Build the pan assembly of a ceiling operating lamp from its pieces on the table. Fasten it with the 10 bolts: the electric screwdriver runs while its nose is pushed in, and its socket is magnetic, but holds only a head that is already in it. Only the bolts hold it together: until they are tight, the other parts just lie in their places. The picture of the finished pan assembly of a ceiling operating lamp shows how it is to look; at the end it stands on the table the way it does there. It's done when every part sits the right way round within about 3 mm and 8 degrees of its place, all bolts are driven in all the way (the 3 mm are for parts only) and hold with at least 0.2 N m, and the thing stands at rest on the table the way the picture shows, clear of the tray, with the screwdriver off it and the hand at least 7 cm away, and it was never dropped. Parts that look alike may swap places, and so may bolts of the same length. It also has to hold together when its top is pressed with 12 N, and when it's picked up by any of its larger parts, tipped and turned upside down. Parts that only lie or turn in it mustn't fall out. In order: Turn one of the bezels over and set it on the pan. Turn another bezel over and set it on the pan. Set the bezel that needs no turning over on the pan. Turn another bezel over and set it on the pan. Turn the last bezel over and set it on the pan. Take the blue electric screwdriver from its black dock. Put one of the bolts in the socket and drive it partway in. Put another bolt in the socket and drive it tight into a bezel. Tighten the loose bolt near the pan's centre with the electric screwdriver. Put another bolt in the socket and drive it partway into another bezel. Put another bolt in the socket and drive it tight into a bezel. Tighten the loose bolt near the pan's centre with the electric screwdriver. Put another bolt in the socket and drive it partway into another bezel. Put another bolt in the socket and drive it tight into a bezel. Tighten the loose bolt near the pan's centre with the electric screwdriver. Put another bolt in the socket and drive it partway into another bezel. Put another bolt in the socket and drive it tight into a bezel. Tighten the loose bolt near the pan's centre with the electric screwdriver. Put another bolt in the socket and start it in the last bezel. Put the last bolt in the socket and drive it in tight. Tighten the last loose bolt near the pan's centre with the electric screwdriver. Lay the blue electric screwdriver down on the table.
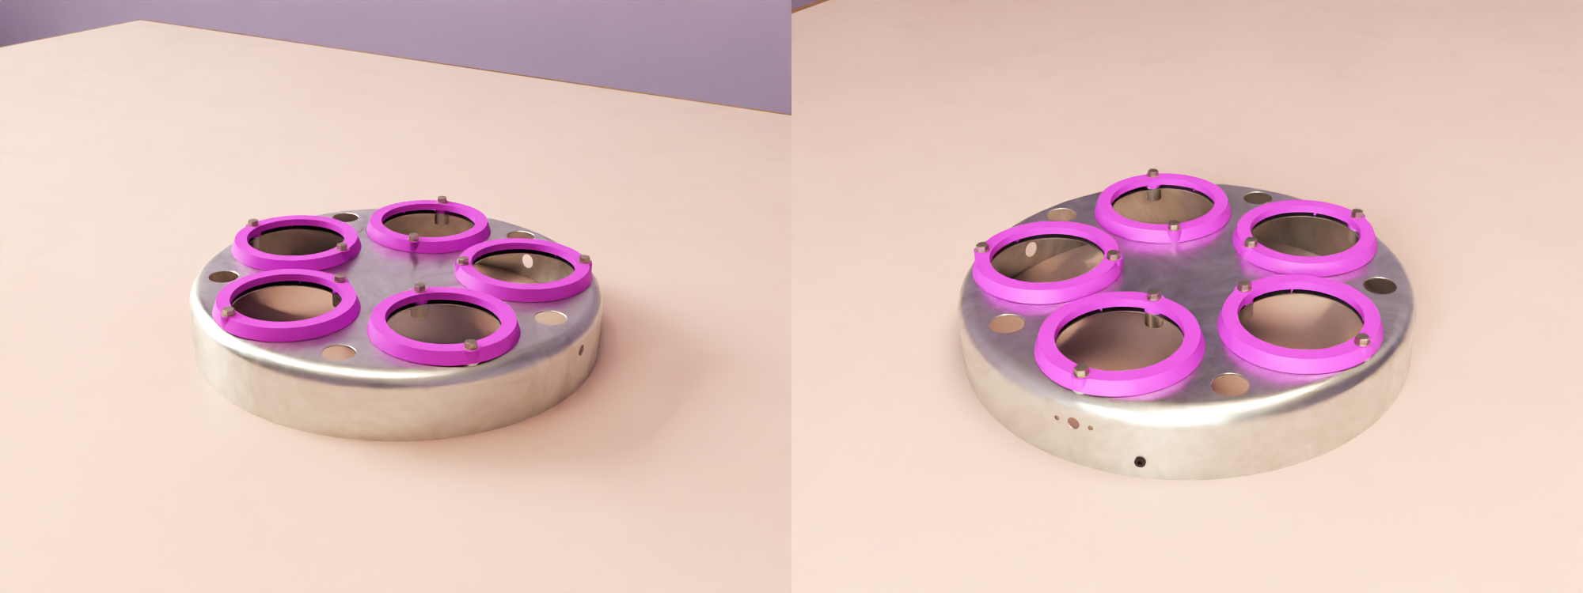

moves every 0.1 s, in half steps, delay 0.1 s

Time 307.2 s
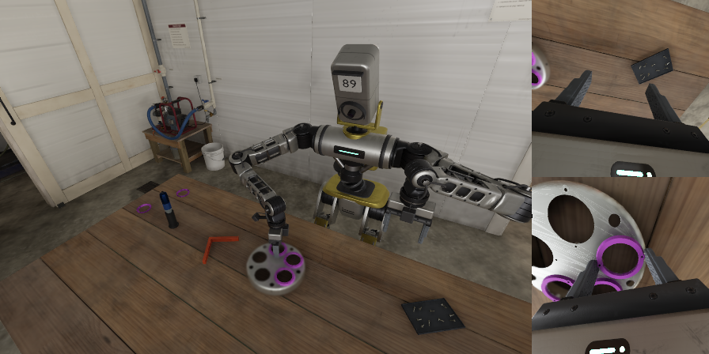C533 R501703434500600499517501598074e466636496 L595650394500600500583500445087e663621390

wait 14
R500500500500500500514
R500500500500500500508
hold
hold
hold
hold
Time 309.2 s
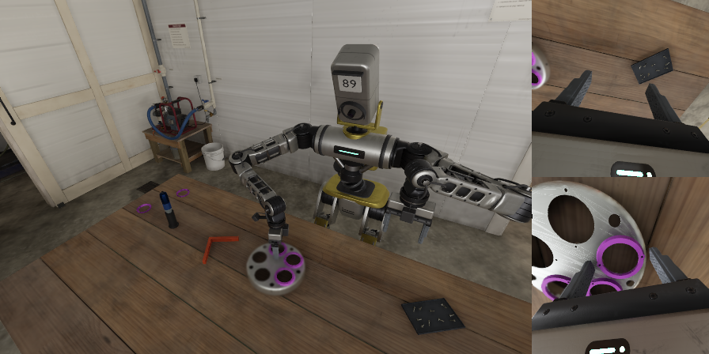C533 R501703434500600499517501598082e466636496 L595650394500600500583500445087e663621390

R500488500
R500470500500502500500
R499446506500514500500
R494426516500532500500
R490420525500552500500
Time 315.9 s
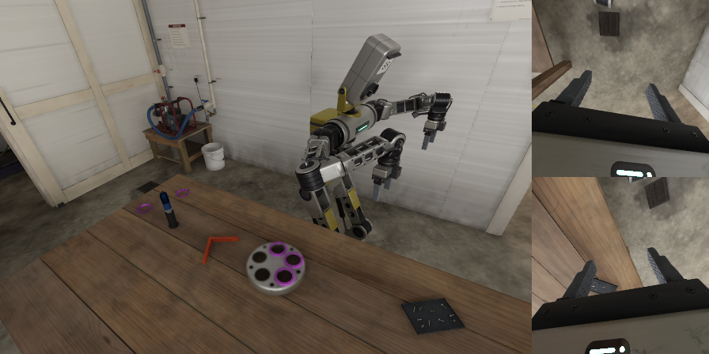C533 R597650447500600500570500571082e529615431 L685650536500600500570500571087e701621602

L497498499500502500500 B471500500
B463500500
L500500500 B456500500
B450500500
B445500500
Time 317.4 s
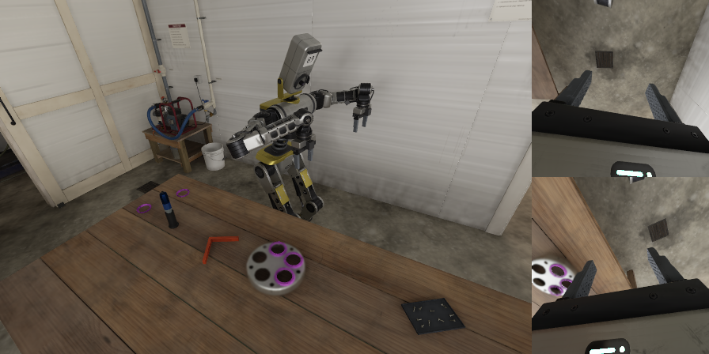C533 R530650513500600499571500571082e462615497 L618650602500600500571500571087e635621667

B437500500
B442500500
B447500500
R501500497501502502500 B453500500
B459500500
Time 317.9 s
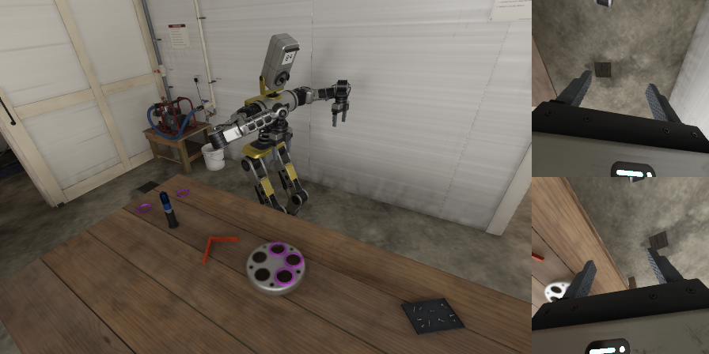C533 R508650534500600499571500570082e441615518 L597650624500600500571500571087e614621689

R500500500500500500500 B466500500
B474500500
B482500500
B490500500
R501502497 L501500497 B497500498
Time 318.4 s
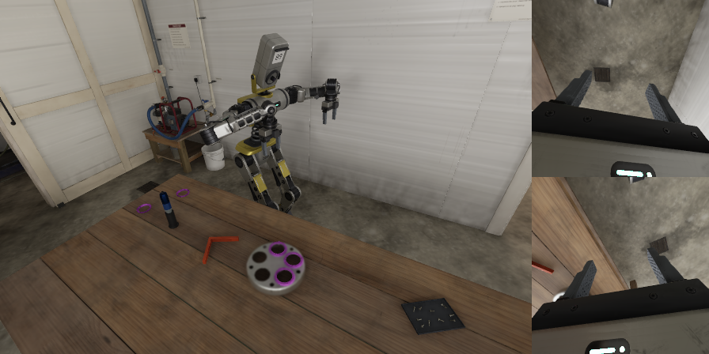C533 R499650544500600499571500570082e432615527 L588650633500600500571500571087e605621698

R498502497 L499500496 B502500494
R492502498500502500500 L500500488500502500500 B507500487
R484500498500506500500 L498500482500506500500 B511500479
R479500497500508500500 L497500478500506500500 B515500471
R475500498501506502500 L495500474500506500500 B518499463
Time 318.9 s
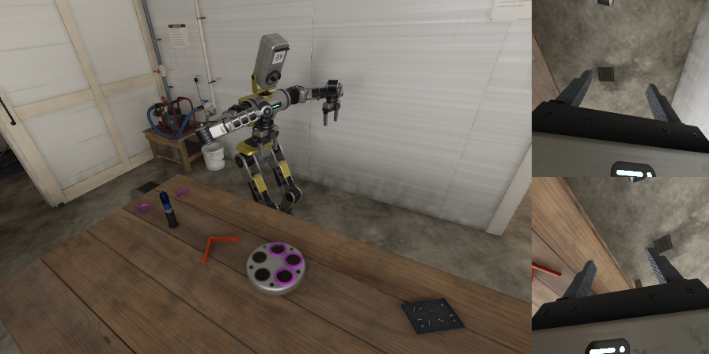C533 R493650539500600499577500563082e425615529 L589650620500600500577500564087e612621684

R474500500501506502500 L494500476500508500500 B522499456
R476500499500506500500 L494502476500508500500 B526499450
R478500500500506500500 L494502480500506500500 B529499444
R481500503500506500500 L494500480500506500500 B532498438
R481500503500506500500 L492500481500506500500 B534497432
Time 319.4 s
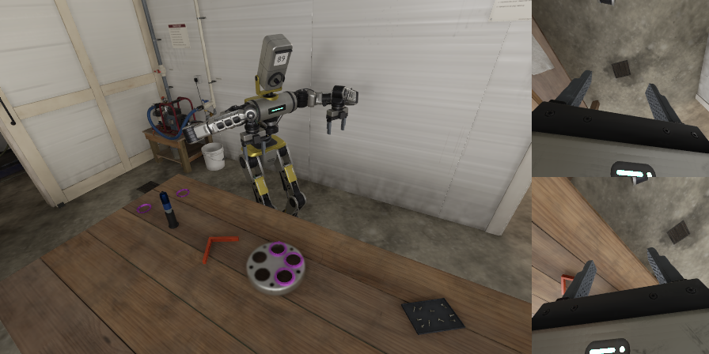C533 R475650530500600499591501542082e406616536 L589650584499600500591501542087e625622641

R481502503500506500500 L491500482500506500500 B537497428
R483502504500506500500 L491500487 B539497424
R489500505 L493500490499504498500 B540497421
R492500505500502500500 L493500490 B541497418
R492500505500502500500 L493498493500502500500 B542497417
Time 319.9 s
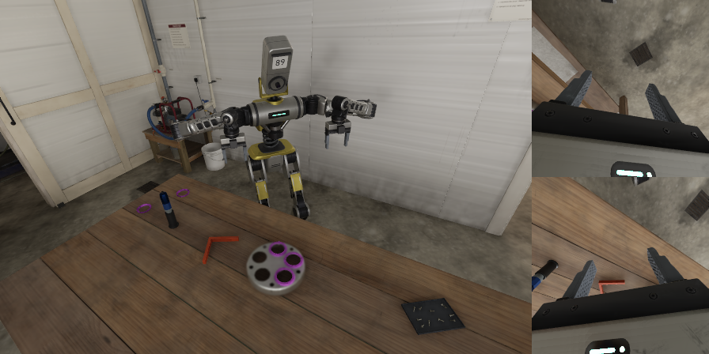C533 R452650523500600499599500511082e388616551 L576650538500600500599500511087e628622580

R493500504 L496500493500502500500 B543497416
R495500503502502499500 L497500495 B544497415
B543497415
B542497417
R500500500 L499500503 B541497419
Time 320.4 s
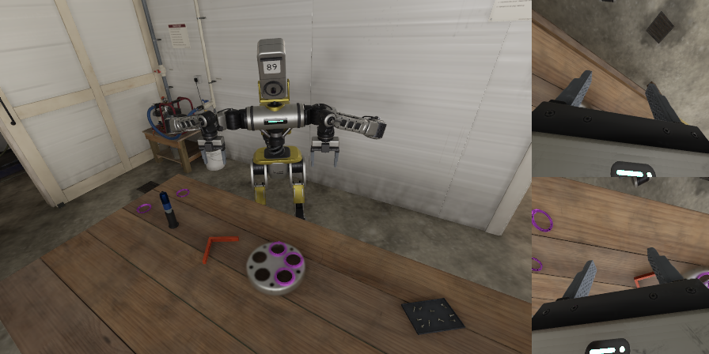C533 R428650522500600500598500478082e377616568 L551650495500600500598500478087e613622520

R502500496 L502500503 B540497422
R503500493501498502500 L505500504500498500500 B539497425
R504500492501496502500 L509500503 B537497429
R506500491500496500500 L512500504500496500500 B534498434
R507500488500496500500 L513500506500496500500 B531498439
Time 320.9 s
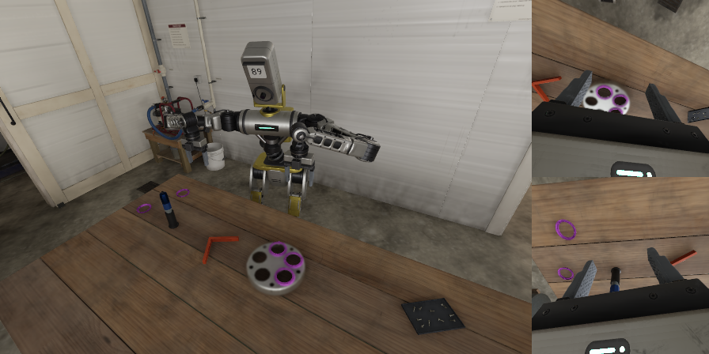C533 R409650524500600500589500454082e371616582 L521650467500600500589500454087e588622475

R507500486500496500500 L515498505500496500500 B528499445
R506500484500496500500 L517500503500496500500 B524499452
R508500483500494500500 L519500504500494500500 B521499459
R508500483498494501500 L522500505500494500500 B518499465
R506500480498494501500 L521500503500494500500 B514500473
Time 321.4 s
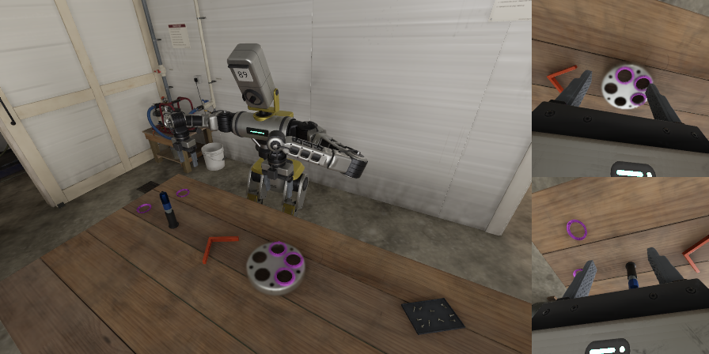C533 R398650525499600500582501443082e369616587 L502650455500600500582500443087e569622452

R507500478500494500500 L523500502500492500500 B510500481
R509498477500492500500e497492473 L527500501500492500500 B505500489
R509498477500492500500 L525500502500494500500
R507498478500494500500 L524498504500494500500
R506500484500496500500 L518498502500494500500
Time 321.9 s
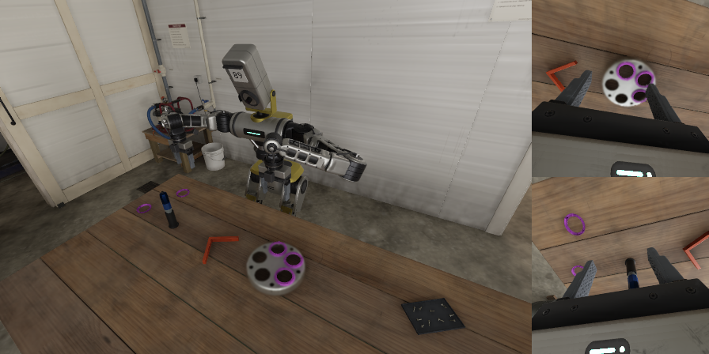C533 R398650520499600500584501445082e368615582 L504650453500600500584500446087e571621450

R503502491 L510500501
R502500496500498500500
hold
hold
hold
hold
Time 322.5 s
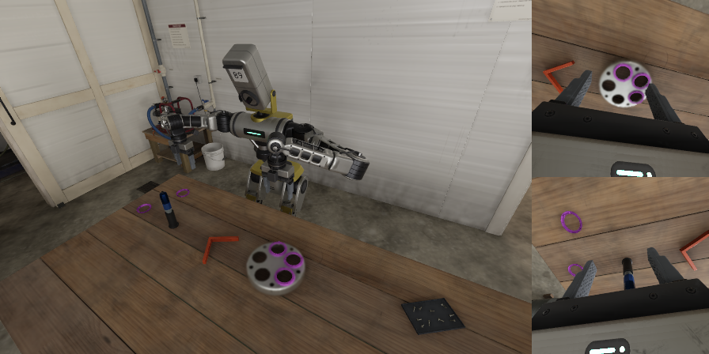C533 R398650519499600500585501447082e368615581 L505650453500600500585500447087e572621451

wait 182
R500502500
R493514507500498500500
R487530516500496500505
R478550529500492500500
R472564538500490500500
R468572542500490500500
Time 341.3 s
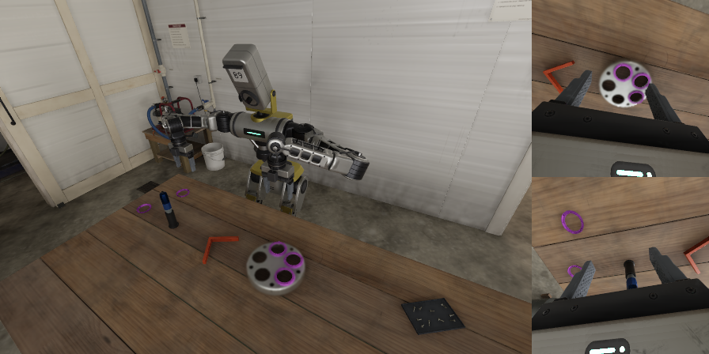C533 R395658523499600500587501450087e369618590 L505650453500600500585500447087e572621451

R466574544500490500500
R465576545500490500500
R464576543500488500500
R462576544500488500500
R460574545500490500500
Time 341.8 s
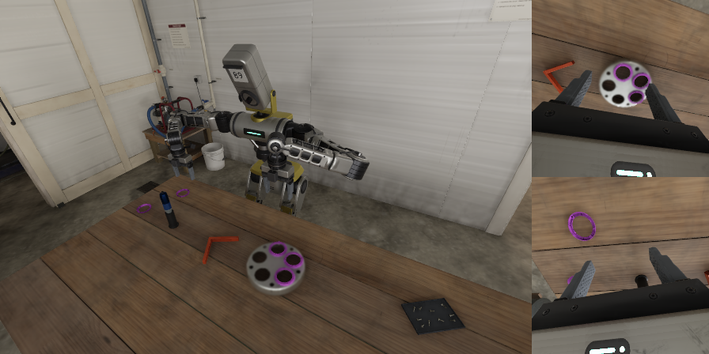C533 R386678535500600500591500460087e375620607 L505650453500600500585500447087e572621451

R457572547500492500500
R455570548498494501500
R455564548498496501500
R457554547500498500500
R465540537
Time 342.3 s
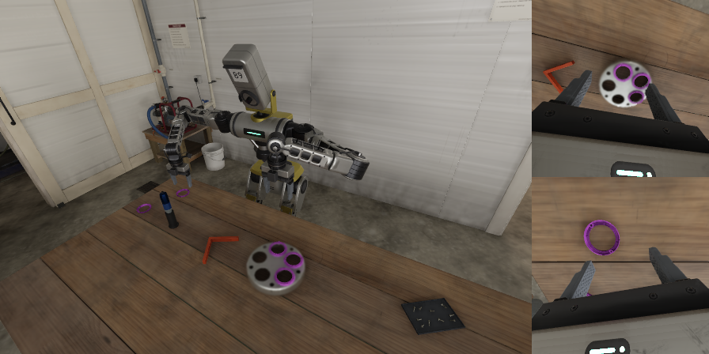C533 R374697548500600500594500465087e380618616 L505650453500600500585500447087e572621451

R478526524
R489512512
hold
hold
hold
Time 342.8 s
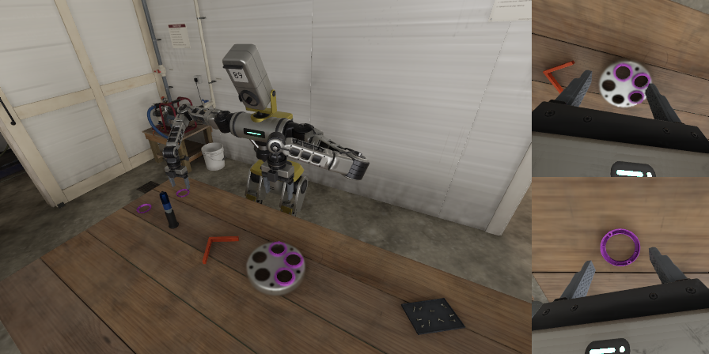C533 R370701552500600500594500465087e381617617 L505650453500600500585500447087e572621451

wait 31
R500502500500500500503
R500518500
R499536503500500500495
R499540503
R500536500
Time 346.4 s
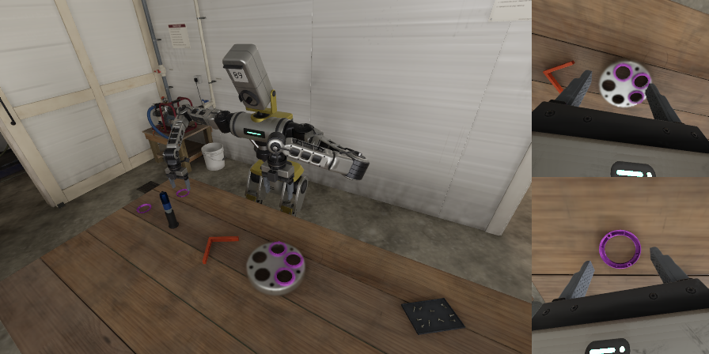C533 R370706553500600500594500465085e379618615 L505650453500600500585500447087e572621451

R500528500
R498522501
R498514501
hold
hold
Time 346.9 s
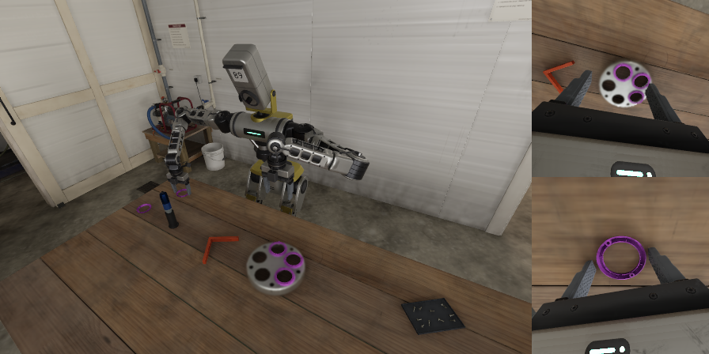C533 R370712553500600500594500465085e378620613 L505650453500600500585500447087e572621451

R500500500500500500495
hold
hold
R500498500500500500495
hold
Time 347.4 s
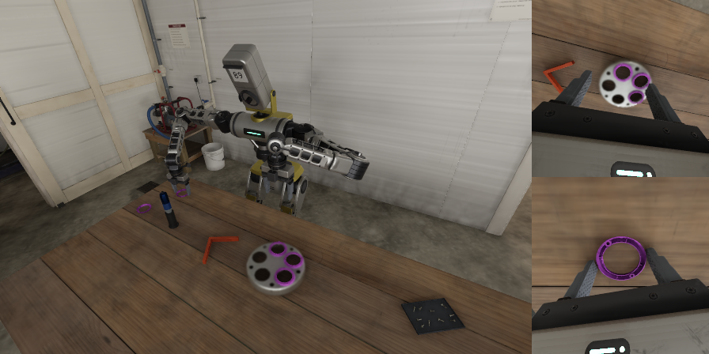C533 R370712553500600500594500465075e378620613 L505650453500600500585500447087e572621451

R500500500500500500495
hold
R500500500500500500495
hold
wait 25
R502494499 L497500502502498503500
